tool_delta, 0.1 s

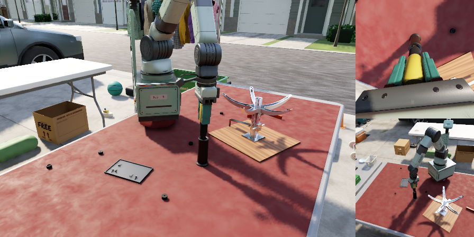R 97 359 834, 0 100 -1, -20 0 98, 34. Camera 548, 0 40 92, 100 -1 0

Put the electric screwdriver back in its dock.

R500501500500500500466
